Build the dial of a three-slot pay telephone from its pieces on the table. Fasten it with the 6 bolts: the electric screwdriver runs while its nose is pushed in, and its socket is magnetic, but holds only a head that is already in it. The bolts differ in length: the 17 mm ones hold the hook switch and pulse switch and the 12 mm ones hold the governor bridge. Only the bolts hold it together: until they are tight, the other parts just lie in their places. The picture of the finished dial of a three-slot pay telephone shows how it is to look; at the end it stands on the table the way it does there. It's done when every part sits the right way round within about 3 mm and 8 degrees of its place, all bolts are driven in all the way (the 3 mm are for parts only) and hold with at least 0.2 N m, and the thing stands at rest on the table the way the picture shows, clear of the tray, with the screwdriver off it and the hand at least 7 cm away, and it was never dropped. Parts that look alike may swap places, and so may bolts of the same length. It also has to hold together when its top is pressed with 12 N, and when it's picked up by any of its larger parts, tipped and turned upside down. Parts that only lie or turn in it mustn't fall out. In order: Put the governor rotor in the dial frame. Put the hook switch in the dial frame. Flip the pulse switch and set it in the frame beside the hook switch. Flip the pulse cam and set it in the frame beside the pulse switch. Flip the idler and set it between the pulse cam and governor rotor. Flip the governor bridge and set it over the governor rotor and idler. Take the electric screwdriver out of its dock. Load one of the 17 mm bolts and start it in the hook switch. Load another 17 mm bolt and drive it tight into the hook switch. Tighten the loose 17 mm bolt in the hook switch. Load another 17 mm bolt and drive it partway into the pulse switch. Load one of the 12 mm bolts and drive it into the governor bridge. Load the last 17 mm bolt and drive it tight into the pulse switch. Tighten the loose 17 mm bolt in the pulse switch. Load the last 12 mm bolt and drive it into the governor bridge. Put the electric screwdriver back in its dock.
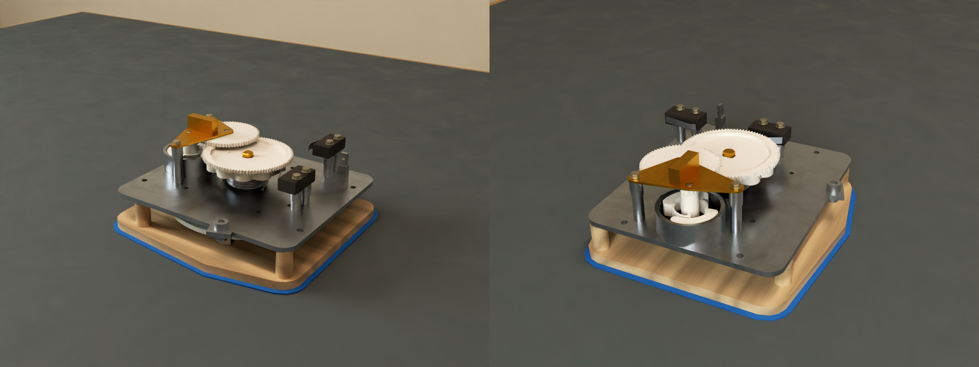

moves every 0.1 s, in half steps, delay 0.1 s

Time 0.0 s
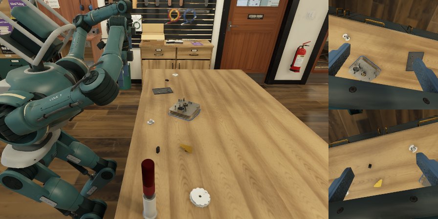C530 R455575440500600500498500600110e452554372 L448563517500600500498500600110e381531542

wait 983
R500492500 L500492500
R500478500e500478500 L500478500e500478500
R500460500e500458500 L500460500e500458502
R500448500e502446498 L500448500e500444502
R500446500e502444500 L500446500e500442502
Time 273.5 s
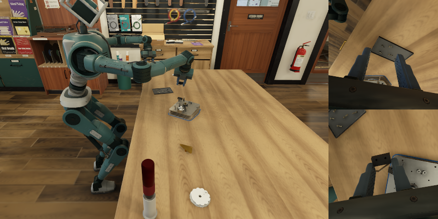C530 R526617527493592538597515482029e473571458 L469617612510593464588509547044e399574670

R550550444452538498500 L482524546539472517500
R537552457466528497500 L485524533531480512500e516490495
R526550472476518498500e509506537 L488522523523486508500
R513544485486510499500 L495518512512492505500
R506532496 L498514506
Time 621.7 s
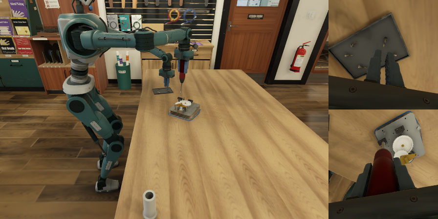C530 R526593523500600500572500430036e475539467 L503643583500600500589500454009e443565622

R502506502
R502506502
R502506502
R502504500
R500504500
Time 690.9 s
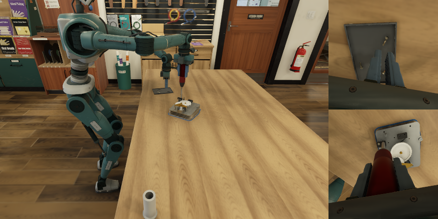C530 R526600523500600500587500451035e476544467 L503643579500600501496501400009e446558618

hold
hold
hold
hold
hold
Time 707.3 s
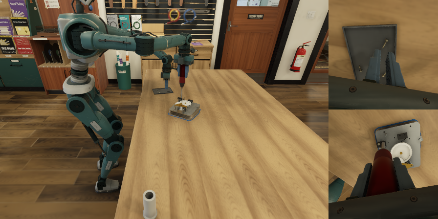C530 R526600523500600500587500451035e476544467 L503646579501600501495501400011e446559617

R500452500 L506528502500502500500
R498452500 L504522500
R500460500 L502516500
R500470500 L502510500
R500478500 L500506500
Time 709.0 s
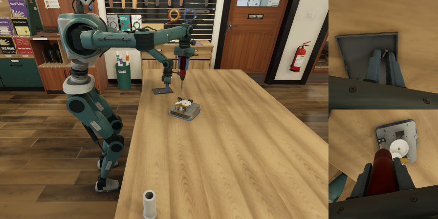C530 R526589523500600500587500451035e476539467 L505652579500600501494501400011e446564612

hold
hold
hold
hold
hold
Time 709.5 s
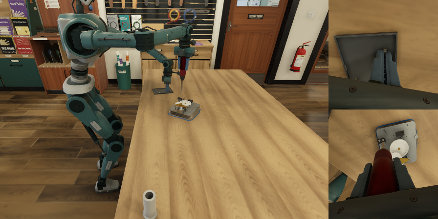C530 R526589522500600500587500451035e476539467 L505652578500600500494500400001e446564612

hold
hold
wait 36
R498494500502502500500 L498498500
R494490500502504504500 L498492500
R488486499507510510500 L500482498
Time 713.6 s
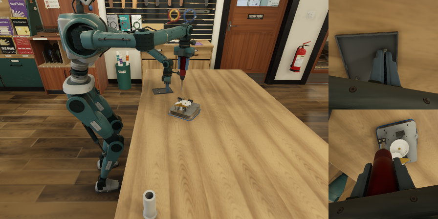C530 R526589522500600501587501450035e476539467 L505652579500600501494501400002e446564612

R482486499513518513500 L500472496498502498500
R474486498518528523500 L499464486493508492500
R466484499522534530500 L498456474489514487500
R462484497523538536500 L495454456482522479500e494466547
R462488497523538536500 L494454444476528472500
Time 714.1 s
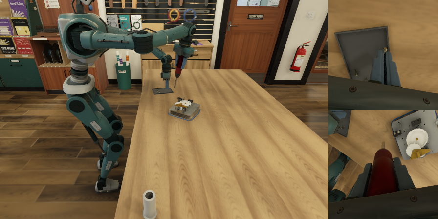C530 R520585522483597517572525435035e475540463 L505643575507600495487496401002e446560618

R468490497519534535500 L491458435473534464500
R474490498514528531500 L490460429473536458500
R482492499510520521500 L488460425472536454500
R488494499507512513500 L488456423474538450500
L486456421476536448500
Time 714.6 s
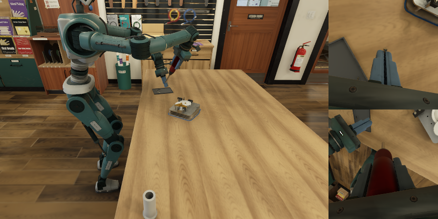C530 R513584521465586537544549425035e472545457 L502632557535587466454485413002e442555631

R498496500500502504500 L486456423478532448500
R498498500 L487462433482526453500
R498498500500500500500 L490468447487520459500
L493478464492514471500
L496488480495508482500
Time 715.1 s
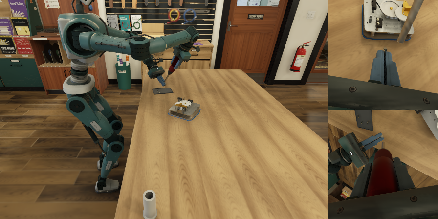C530 R512584521464585538542551425035e472545456 L499622540555561444430497429002e437564635

L499494492497504492500
L500498498
L500498500500500498500
L500500500
hold
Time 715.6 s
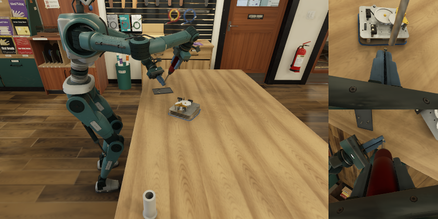C530 R512584521464585538542551425035e472545456 L499621538557557441428500431002e436568635

hold
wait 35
L498496498
L496492494
L493488492
L495488492
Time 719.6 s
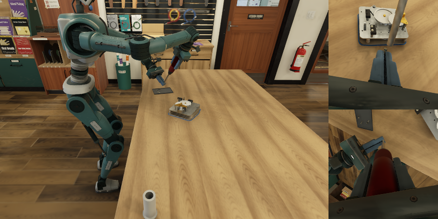C530 R512584521464585538542551425035e472545456 L499620537557557441428500430002e436568635

L498486494
L502488496
L502490496
R500498500 L504490496
L504488494
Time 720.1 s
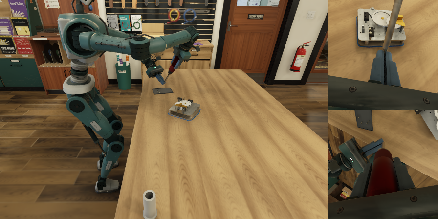C530 R512583521464585538542551425035e472545456 L498618536557558441428500430002e437567635

L506486494
L506484494
L506484494
L506486494
L504488494
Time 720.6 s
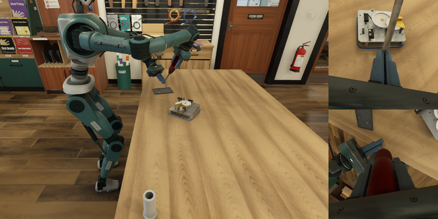C530 R513583521464585538542551425035e472545456 L499616535557558442428500430001e438565634

L502490496
L500492498
L498498500
L498502500
L498500500
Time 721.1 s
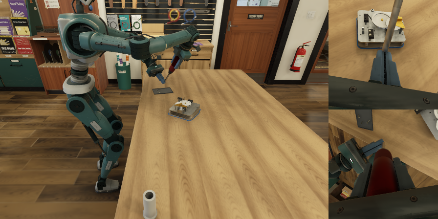C530 R513583521464585538542551425035e472545456 L499617536557558442428500430001e438565634

L500498500
hold
hold
hold
hold
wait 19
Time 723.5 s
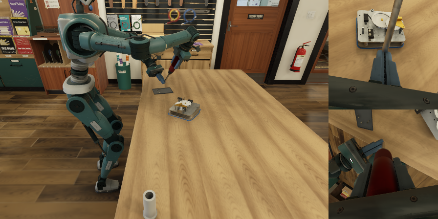C530 R512583521464585538542551425035e472545456 L499617536557557441428500430001e437566634

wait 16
L500500498500500500514
L500500498500500500509
hold
hold
L500498502
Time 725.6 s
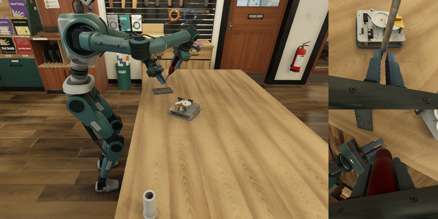C530 R513583521464586538542551425035e472545456 L499617535557558441428500431010e437566634

L496494506
L493490511
R502500498 L487484517
R508502497496500496500 L482482522496496504500
R520502496491500493500 L478484528495490510500
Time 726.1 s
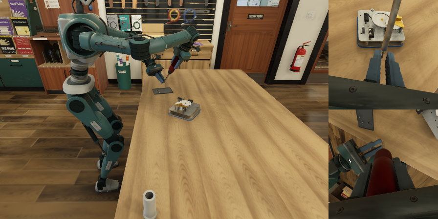C530 R513583521464585538541551425035e472545456 L497615537557557441428500431010e436564636

R536498495487500487500 L480492530491484519500
R553498490480500479500 L486498529486476527500
R569502487474500474500 L490508527483468537500
R579502486470500472500 L492516527480460546500
R581504486470500472500 L496520528478454550500
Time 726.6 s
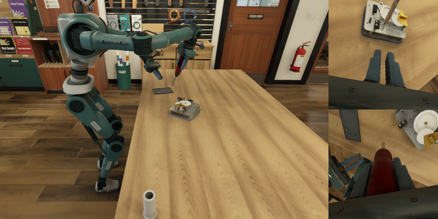C530 R523585519476594525547533419035e475541463 L493613544555563445443480420010e433564642

R575508486472500472500 L498522528476450552500
R563516487476500476500 L496520528478448550500
R545522488483500483500 L496520528480446548500
R529526492489500489500 L496520528482446548500
R514528497 L496520526482444546500
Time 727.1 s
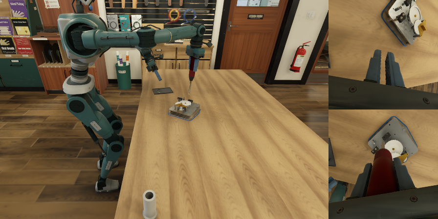C530 R540588516497600502551504414035e477538477 L492619552547575454498449414010e430568643

R504524500 L498518526483442543500
R500516500 L496520526485440543500
R500506500 L496518528487440541500
L496518528489440537500
R500498500 L498516528491440535500
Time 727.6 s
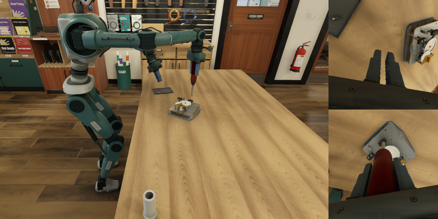C530 R542594516499600500551501414035e478540478 L491624559536586464560449438010e429572641

L496518528493438535500
L496518528493434535500
L496518528495432533500
L496518528496432530500
L496518528496430530500
